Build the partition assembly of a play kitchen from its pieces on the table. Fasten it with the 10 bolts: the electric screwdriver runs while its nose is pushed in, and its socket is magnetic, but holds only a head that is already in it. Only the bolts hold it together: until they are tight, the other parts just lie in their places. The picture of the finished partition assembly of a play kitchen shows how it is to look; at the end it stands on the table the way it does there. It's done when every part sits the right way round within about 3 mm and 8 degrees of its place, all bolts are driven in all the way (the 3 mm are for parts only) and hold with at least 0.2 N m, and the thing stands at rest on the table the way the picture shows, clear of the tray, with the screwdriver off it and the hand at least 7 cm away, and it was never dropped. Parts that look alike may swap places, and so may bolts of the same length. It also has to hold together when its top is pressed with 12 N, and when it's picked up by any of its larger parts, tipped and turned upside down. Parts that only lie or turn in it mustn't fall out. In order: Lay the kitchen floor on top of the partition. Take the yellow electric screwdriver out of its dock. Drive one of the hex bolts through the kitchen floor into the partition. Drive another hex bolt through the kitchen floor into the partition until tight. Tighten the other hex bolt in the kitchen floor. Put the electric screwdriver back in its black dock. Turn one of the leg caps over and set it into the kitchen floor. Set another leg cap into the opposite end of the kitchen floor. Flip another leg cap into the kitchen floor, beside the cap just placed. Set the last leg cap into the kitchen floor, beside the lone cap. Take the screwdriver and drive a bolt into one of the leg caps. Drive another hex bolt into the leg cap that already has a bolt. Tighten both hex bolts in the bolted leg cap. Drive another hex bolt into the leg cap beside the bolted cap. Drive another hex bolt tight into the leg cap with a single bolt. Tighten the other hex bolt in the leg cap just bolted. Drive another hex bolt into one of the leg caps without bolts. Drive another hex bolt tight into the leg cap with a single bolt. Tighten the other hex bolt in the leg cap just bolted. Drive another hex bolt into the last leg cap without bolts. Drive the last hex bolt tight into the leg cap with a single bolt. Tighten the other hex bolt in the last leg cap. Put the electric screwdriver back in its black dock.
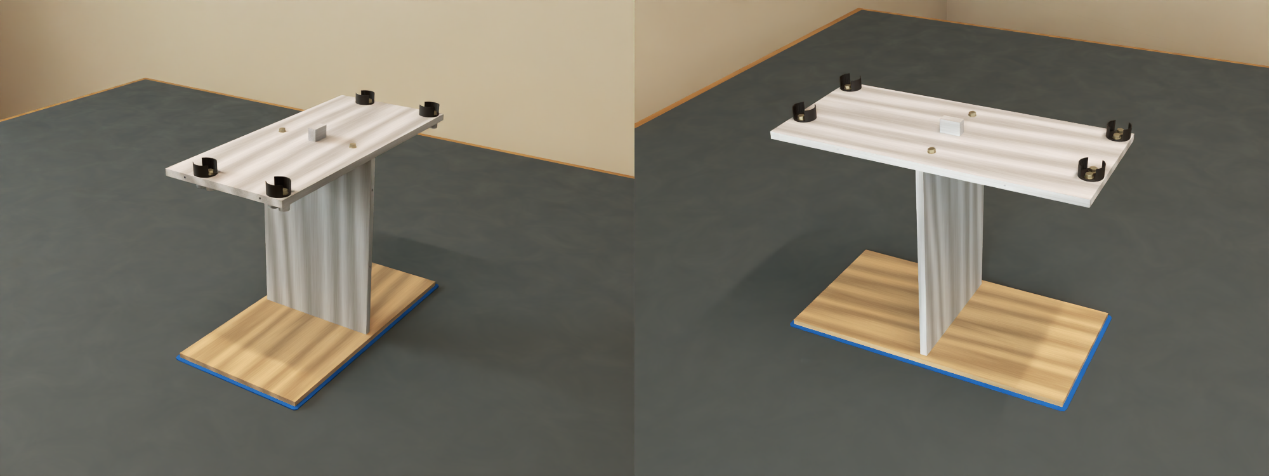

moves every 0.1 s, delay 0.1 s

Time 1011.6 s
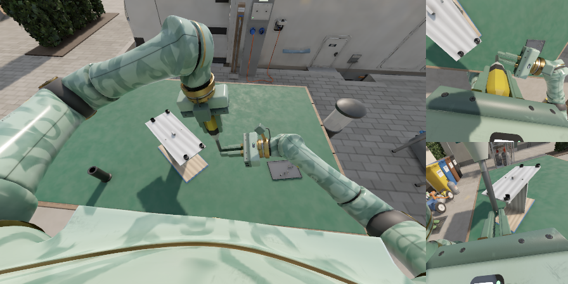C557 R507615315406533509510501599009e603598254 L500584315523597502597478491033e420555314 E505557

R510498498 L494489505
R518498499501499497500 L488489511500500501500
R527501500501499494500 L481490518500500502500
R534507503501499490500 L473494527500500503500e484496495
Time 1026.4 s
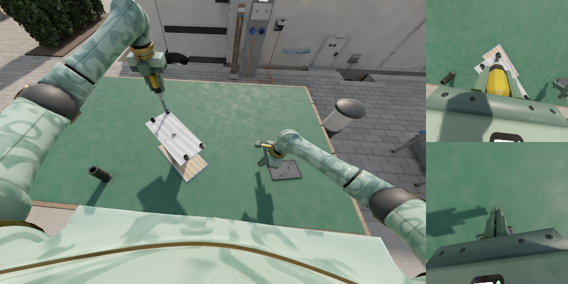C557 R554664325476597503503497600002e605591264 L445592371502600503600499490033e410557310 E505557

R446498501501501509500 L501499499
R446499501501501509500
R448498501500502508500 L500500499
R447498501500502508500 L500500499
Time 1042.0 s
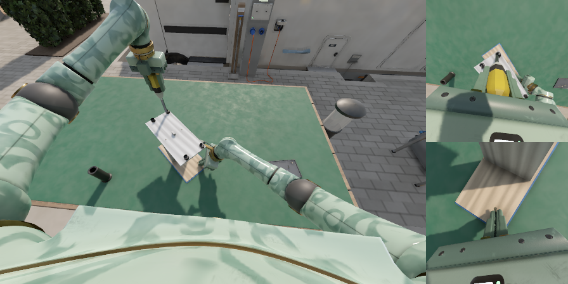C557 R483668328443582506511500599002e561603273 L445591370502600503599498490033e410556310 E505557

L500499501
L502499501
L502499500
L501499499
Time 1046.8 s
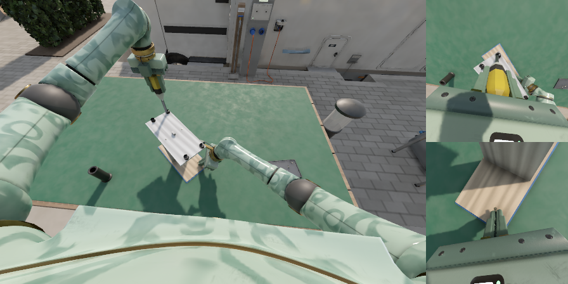C557 R483668328443582507511499599002e561603273 L445593371502600503600499490033e410557311 E505557

hold
hold
hold
hold
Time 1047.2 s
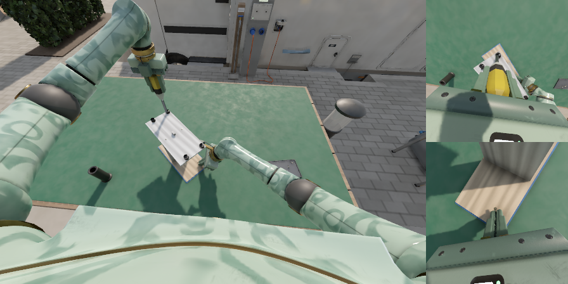C557 R483668328443582507511499599002e561603273 L445593371502600503600499490033e410557311 E505557

hold
hold
hold
hold
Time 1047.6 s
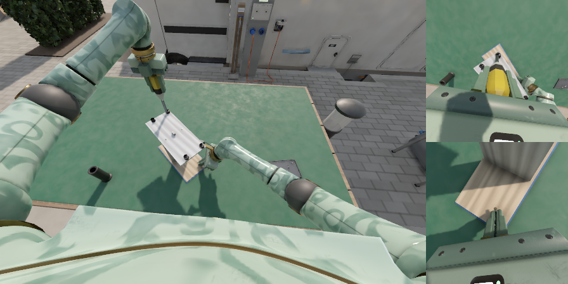C557 R483668328443582507511499599002e561603273 L445593371502600503600499490033e410557311 E505557

hold
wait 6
L500501499
hold
L501502500
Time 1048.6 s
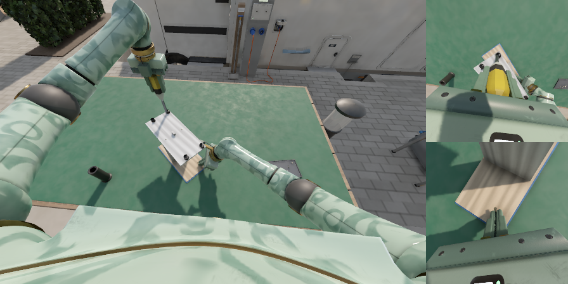C557 R483668328443582506511499599002e561603273 L445593371502600503600499490033e410557310 E505557

L501503500
hold
L500503499
hold
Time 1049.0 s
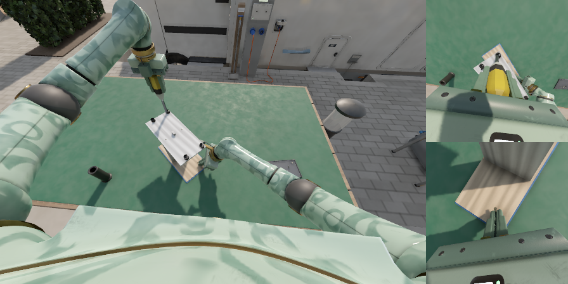C557 R483668328443582507511499599002e561603273 L445593371501600503600499490033e410557311 E505557

hold
hold
hold
L500503500
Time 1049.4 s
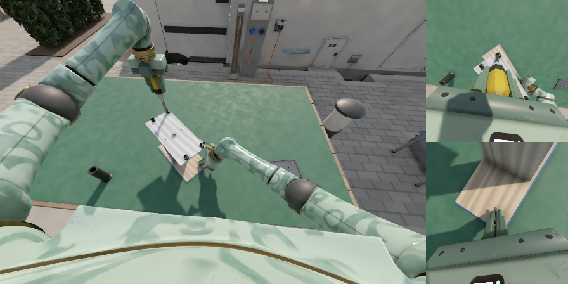C557 R483668328443582506511499599002e561603273 L445593371501600503600499490033e410557310 E505557

hold
L500503499
hold
L500503500
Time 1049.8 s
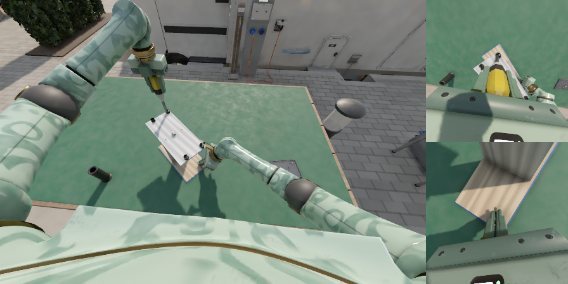C557 R483668328443582506511499599002e561603273 L445593371501600503600499490033e410557310 E505557

hold
hold
hold
hold
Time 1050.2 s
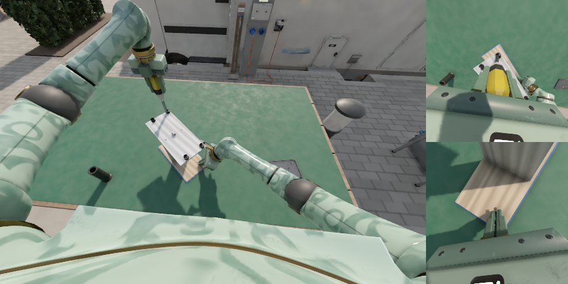C557 R483668328443582507511499599002e561603273 L445593371502600503600499490033e410557310 E505557

L501503499
hold
hold
L501502500
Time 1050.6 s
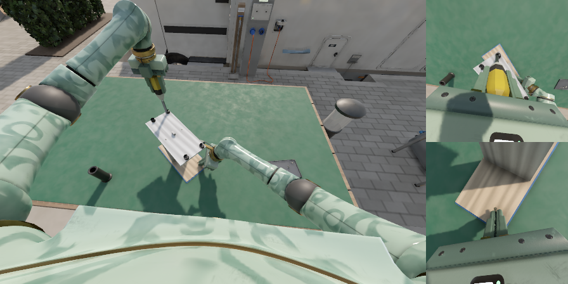C557 R483668328443582506511499599002e561603273 L445594371501600503600499490033e410557310 E505557

hold
L501503500
hold
L500503500
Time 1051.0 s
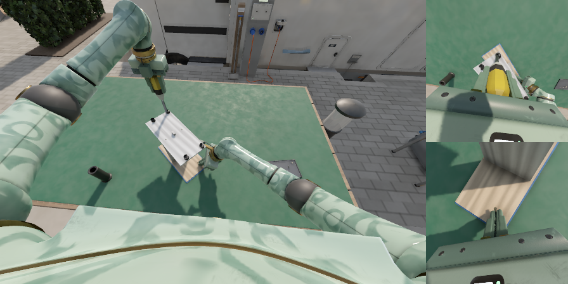C557 R483668328443582507511499599002e561603273 L445594371501600503600499490033e410557310 E505557

hold
hold
hold
hold
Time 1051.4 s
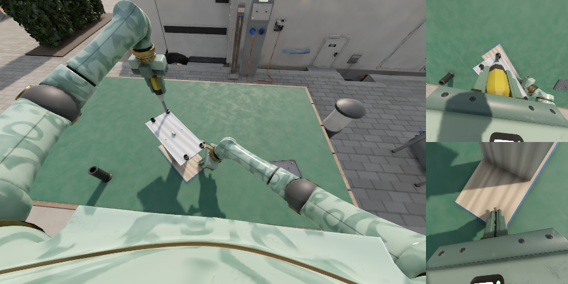C557 R483668328443582507511499599002e561603273 L445594371501600503600499491033e410557310 E505557

hold
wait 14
L500497500
L500492500
L500492500
